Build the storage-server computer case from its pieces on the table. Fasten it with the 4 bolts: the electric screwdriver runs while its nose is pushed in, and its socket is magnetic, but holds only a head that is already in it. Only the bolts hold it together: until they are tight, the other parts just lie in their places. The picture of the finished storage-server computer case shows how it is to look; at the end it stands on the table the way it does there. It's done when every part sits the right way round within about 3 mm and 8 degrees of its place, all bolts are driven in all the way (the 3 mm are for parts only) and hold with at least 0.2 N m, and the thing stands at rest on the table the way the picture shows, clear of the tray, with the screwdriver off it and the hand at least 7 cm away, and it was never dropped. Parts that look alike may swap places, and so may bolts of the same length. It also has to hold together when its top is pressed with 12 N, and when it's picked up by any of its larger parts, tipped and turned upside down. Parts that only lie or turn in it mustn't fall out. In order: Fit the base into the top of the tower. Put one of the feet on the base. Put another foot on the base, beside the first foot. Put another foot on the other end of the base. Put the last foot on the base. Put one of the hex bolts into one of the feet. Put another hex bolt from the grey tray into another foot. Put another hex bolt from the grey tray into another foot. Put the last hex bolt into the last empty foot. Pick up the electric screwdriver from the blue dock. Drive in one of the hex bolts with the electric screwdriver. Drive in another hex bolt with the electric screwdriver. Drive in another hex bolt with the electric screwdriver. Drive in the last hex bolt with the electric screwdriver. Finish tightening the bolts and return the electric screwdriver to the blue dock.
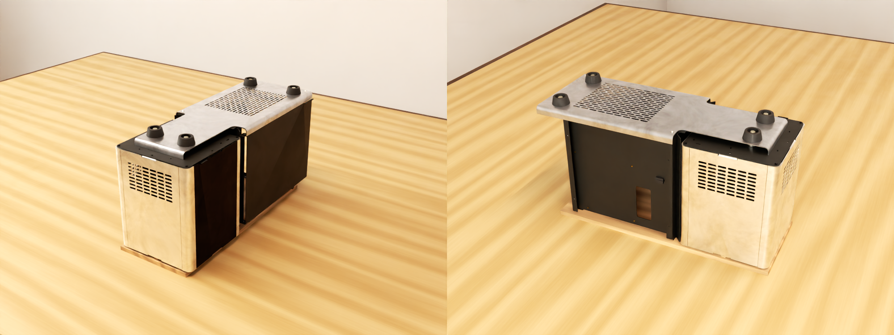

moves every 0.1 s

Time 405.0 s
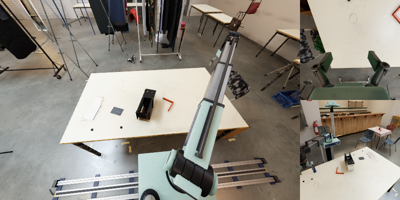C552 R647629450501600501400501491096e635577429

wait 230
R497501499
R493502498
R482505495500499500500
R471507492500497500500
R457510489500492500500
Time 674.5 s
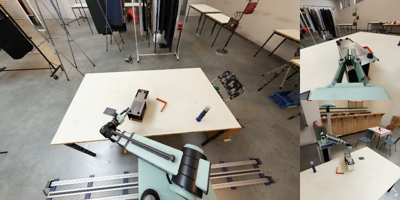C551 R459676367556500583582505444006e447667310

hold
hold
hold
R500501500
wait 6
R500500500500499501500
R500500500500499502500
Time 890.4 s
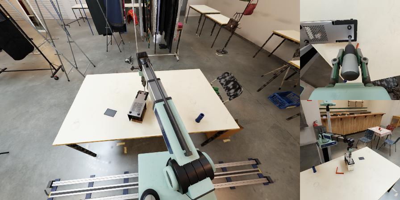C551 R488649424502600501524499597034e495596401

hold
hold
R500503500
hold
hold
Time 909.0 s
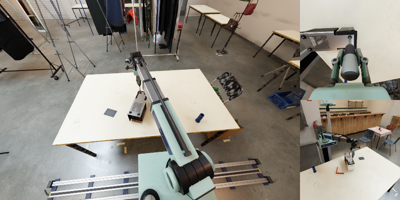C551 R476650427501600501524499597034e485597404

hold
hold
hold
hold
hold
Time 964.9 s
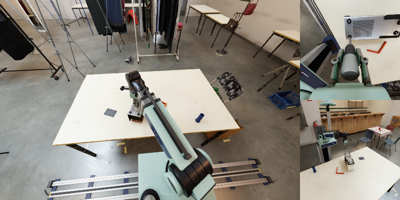C551 R478648364499600500524500597034e491597344

hold
R500502500
hold
hold
R500503500
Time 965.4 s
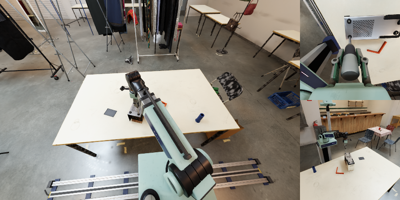C551 R478648364499600500524500597034e491597344

hold
hold
hold
hold
hold
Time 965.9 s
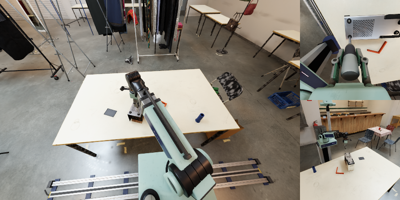C551 R478648364500600500524501597034e490597344

hold
hold
hold
hold
hold
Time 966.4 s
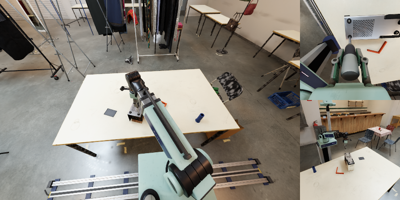C551 R478648364500600500524501597034e490597344

hold
hold
hold
hold
hold
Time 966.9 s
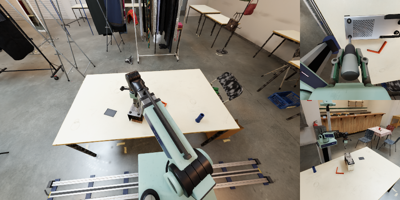C551 R478648364500600500524501597034e490597344

R500502500
R500503500
hold
hold
R500503500
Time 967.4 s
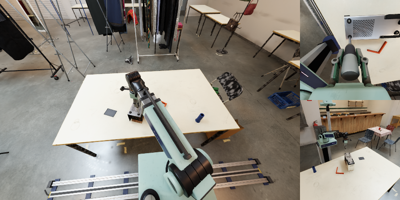C551 R478649364500600500524501597034e491597344

hold
hold
hold
R500503500
hold
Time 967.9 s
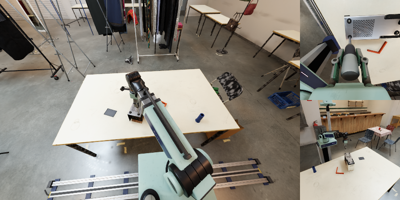C551 R478649364500600500524501597034e491598344

hold
R500503500
hold
hold
R499503500
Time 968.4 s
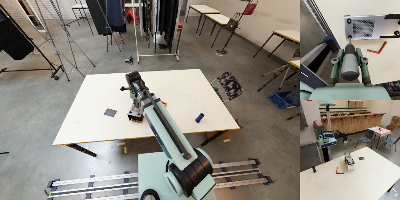C551 R478649364499600500524501597034e491598344

hold
R499504500
R500503500
R500503500
hold
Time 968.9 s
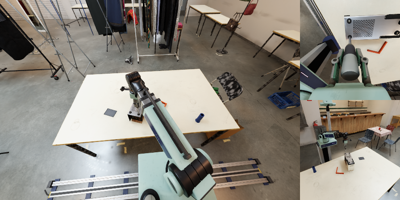C551 R478649364500600500524501597034e491598344

hold
R500503500
hold
R500504500
hold
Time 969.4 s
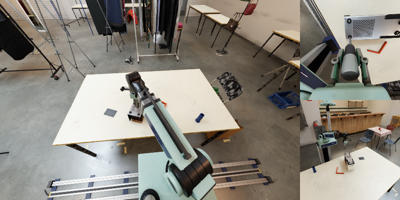C551 R478649364500600500524500597034e491598344

hold
hold
hold
hold
hold
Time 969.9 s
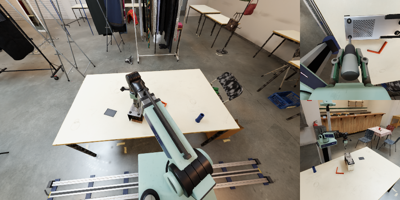C551 R478650364500600500524501597034e491598344

hold
hold
hold
hold
R500504500
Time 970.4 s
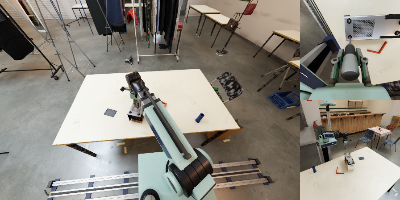C551 R478650364500600500524501597034e491598344

hold
R500503500
hold
hold
R499503500
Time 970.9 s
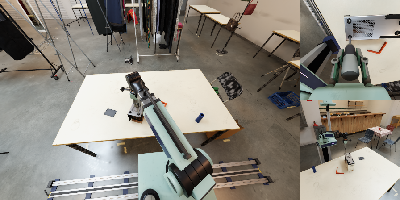C551 R478650364499600500524501597034e491598344

hold
hold
R500504500
hold
R500503500
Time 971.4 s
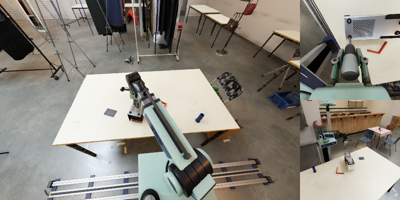C551 R478650364500600500524500597034e491599344

hold
hold
R500503500
hold
R500504500
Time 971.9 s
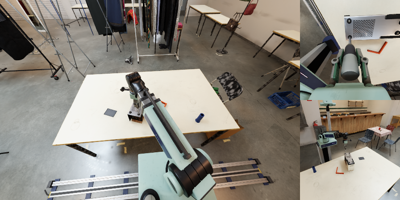C551 R478650364500600500524500597034e491599344

hold
hold
hold
hold
hold
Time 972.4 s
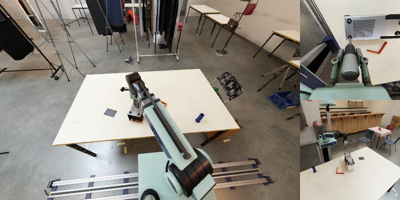C551 R478650364500600500524500597034e491599344

hold
hold
hold
hold
hold
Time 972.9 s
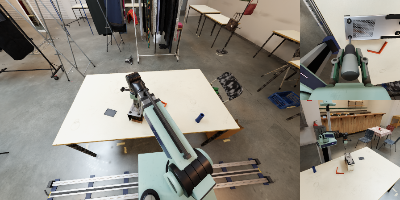C551 R478650364500600500524500597034e491599344

hold
hold
hold
hold
hold
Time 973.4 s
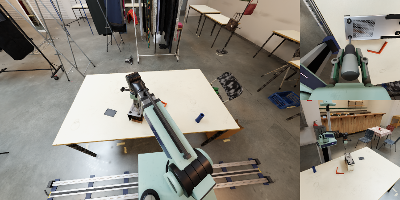C551 R478650364500600500524501597034e491599344

hold
hold
hold
hold
hold
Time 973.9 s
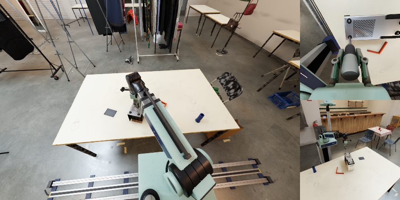C551 R478650364500600500524501597034e491599344

hold
hold
hold
hold
hold
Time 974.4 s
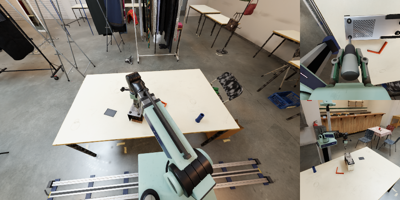C551 R478650364500600500524501597034e491599344

hold
R500502500
R500500500
R500497500
R500494500
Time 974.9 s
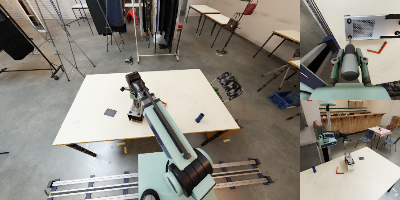C551 R478649364500600500524501597034e491598344

R500491500
R500488500
R500486499
R498486501
R491482503
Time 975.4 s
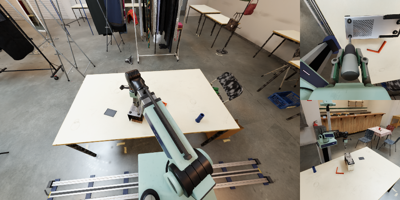C551 R478645364500600499524501597034e491595344

R482479505
R469483509500500499500
R460492511
R457503512500500498500
R460511510
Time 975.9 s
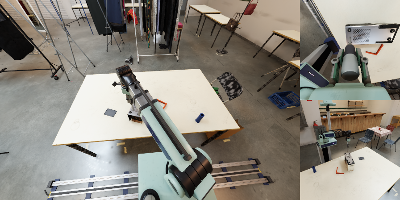C551 R466641367501600499524500597034e480591348

R471515507
R482516504
R491512501
hold
hold
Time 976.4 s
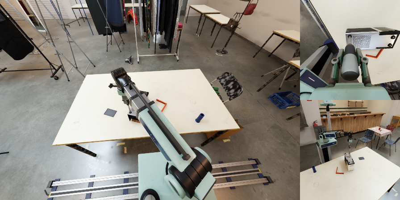C551 R458647369502600499524500597034e472595350

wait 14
R500500500
R499501501
R499502501499500499500
hold
hold
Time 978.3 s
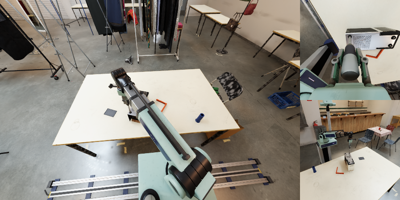C551 R458647369502600499524500597034e472596351

hold
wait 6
R500500500
R500501500
R500503500
R500504500
